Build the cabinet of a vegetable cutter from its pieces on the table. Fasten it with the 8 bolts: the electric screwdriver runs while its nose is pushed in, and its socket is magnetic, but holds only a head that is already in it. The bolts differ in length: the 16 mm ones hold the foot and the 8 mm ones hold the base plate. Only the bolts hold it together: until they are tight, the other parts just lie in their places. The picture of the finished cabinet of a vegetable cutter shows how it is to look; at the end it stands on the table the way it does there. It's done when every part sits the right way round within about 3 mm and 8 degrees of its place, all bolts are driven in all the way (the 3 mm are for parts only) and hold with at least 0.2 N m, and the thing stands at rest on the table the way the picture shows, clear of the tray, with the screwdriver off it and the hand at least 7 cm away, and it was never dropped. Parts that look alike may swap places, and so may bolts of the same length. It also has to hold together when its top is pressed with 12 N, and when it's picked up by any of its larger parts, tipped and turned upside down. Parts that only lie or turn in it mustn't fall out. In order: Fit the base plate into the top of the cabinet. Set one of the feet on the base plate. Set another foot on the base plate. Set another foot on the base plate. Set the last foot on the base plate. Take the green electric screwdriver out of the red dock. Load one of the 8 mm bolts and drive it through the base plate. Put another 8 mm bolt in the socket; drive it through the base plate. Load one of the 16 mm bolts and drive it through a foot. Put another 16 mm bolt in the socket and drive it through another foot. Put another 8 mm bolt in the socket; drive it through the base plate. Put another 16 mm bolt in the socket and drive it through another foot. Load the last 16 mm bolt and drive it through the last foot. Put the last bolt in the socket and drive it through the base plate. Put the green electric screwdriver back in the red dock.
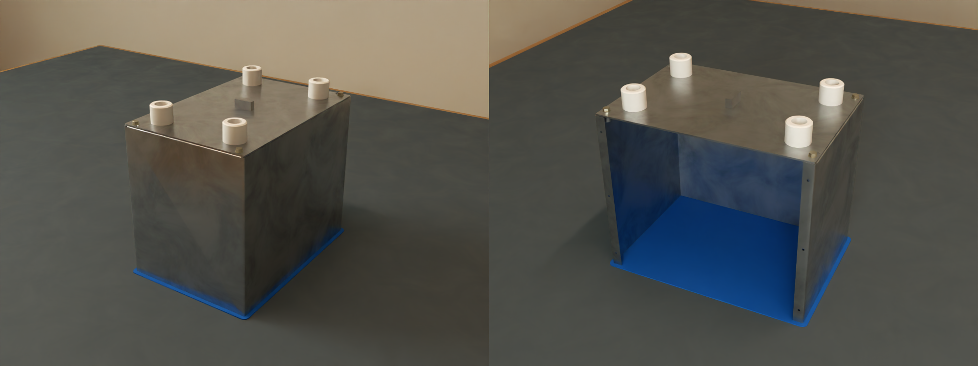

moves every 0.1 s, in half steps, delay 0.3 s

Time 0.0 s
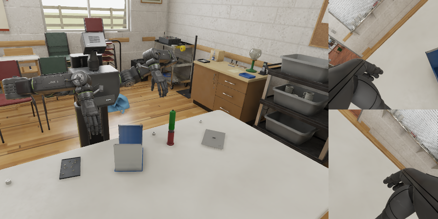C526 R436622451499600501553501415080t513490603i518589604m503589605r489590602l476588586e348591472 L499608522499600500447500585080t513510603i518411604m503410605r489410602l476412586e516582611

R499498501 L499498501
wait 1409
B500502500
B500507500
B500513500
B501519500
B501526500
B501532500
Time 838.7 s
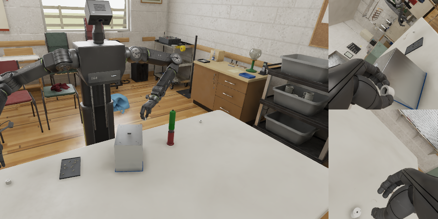C526 R331668440500600501553500415026t512520605i520559605m506559605r492534556l482533550e300606529 L481655537486590458549543576015t513474604i519447605m505446605r492464547l482465543e527592632

L460440449473520538500
L469460461478524534500
L477476472482526530500
L487490485486522523500
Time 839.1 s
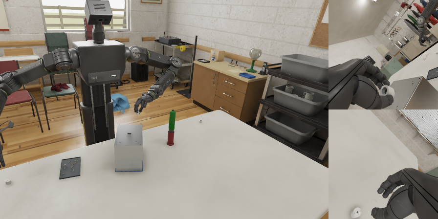C526 R331668440500600500553500415026t512520605i520559605m506559605r492534556l482533550e301606529 L472640525467575443539566564015t513474604i519447605m505446605r492464547l482465543e527598628

L493498493493516516500
hold
hold
hold
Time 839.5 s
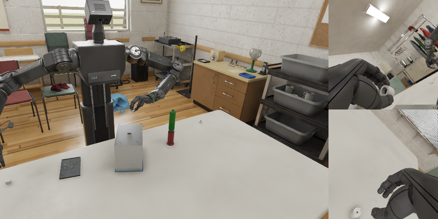C526 R331668440500600501553500415026t512520605i520559605m506559605r492534556l482533550e301606529 L467634519447561441534579551014t513474604i519447605m505446605r492464547l482465543e529601619

L500500503
hold
hold
hold
hold
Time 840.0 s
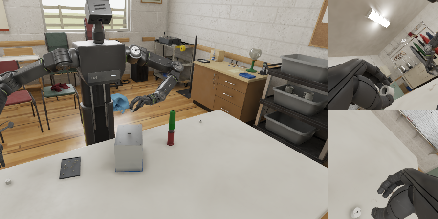C526 R331668440500600501553500415026t512520605i520559605m506559605r492534556l482533550e301606529 L467634519443558442533581549014t513474604i519447605m505446605r492464547l482465543e529601617

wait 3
Lm499507497
hold
hold
Li500505499
hold
hold
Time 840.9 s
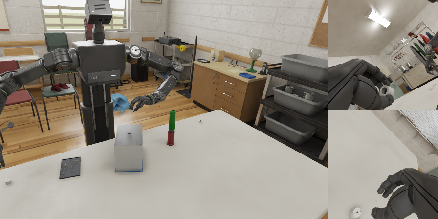C526 R331668440500600501553500415026t512520605i520559605m506559605r492534556l482533550e301606529 L467634519443558442533581549014t513474604i519447605m505446605r492464547l482465543e529601617

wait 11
Li499506498
hold
Lt500489496
hold
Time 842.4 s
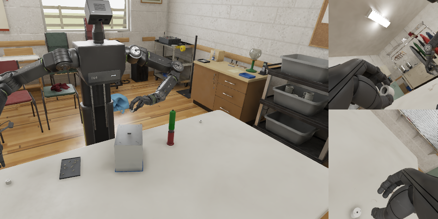C526 R331668440500600501553500415026t512520605i520559605m506559605r492534556l482533550e301606529 L467634519443558442533581549014t513474604i520447605m504446605r492464547l482465543e529601617

hold
Lm501506498
Lt501488497
hold
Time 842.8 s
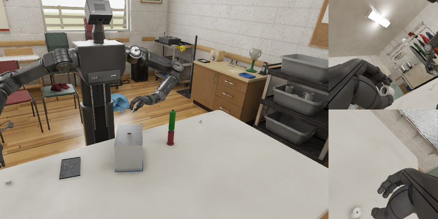C526 R331668440500600501553500415026t512520605i520559605m506559605r492534556l482533550e301606529 L467634519443558442533581549014t512474604i520448605m504446605r492464547l482465543e529601617

hold
hold
hold
hold
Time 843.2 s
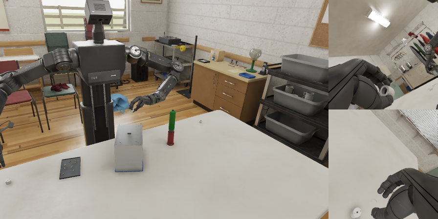C526 R331668440500600501553500415026t512520605i520559605m506559605r492534556l482533550e301606529 L467634519443558442533581549014t512474604i520448605m506446605r492464547l482465543e529601617

hold
hold
Lt502488496
hold
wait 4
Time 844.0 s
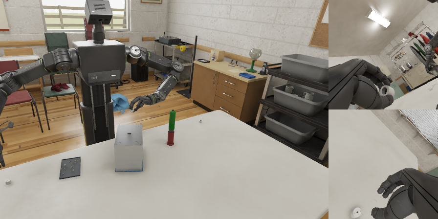C526 R331668440500600501553500415026t512520605i520559605m506559605r492534556l482533550e301606529 L467634519443558442533581549014t512474604i520448605m506446605r492464547l482465543e529601617

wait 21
Lt502488496
hold
hold
hold
hold
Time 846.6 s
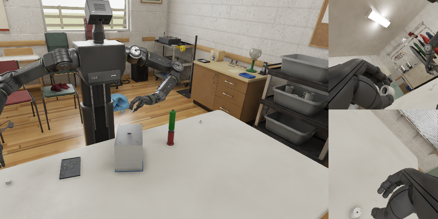C526 R331668440500600501553500415026t512520605i520559605m506559605r492534556l482533550e301606529 L467634519443558442533581549014t513474604i520447605m506446605r492464547l482465543e529601617

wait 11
Lt501488496
hold
hold
hold
hold
hold
hold
hold
hold
hold
Lt500489496
hold
hold
Lt501488497
hold
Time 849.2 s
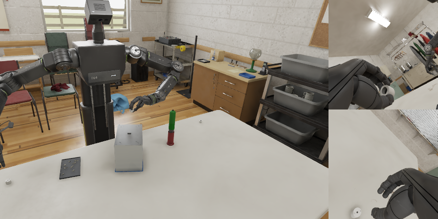C526 R331668440500600501553500415026t512520605i520559605m506559605r492534556l482533550e301606529 L467634519443558442533581549014t513474604i520447605m506446605r492464547l482465543e529601617

hold
hold
hold
hold
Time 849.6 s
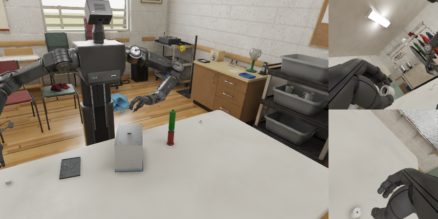C526 R331668440500600501553500415026t512520605i520559605m506559605r492534556l482533550e301606529 L467634519443558442533581549014t513474604i520447605m506446605r492464547l482465543e529601617

hold
L500500500501498499500
L500500494506496497500
L497502483513492493500
L498504470520488489500
L498506453528482483500
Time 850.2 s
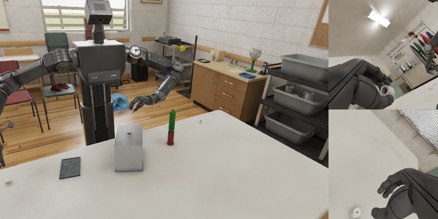C526 R331668440500600501553500415026t512520605i520559605m506559605r492534556l482533550e301606529 L467634519443559442533580550014t513474604i520447605m506446605r492464547l482465543e529601617

L498506442534480480500
L497508429537478477500
L496510424538476476500
L498512419538474476500
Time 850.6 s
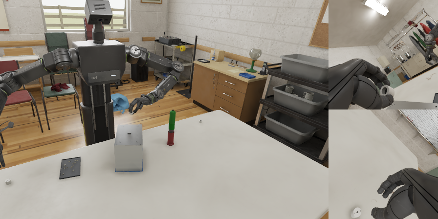C526 R331668440500600500553500415026t512520605i520559605m506559605r492534556l482533550e301606529 L467636513451569446534572561014t513474604i520447605m506446605r492464547l482465543e530602614

L498512422538474476500
L498510422538476476500
L498512425538476476500
L497514429539476477500
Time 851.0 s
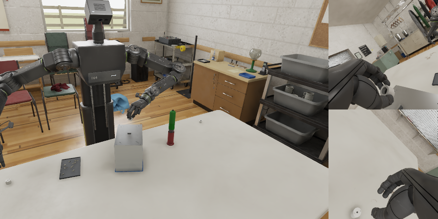C526 R331668440500600501553500415026t512520605i520559605m506559605r492534556l482533550e301606529 L467638501468585458532552579014t513474604i520447605m506446605r492464547l482465543e532600599

L495518436539476477500
L495522448538476476500
L495526459537478477500
L497532475531480480500
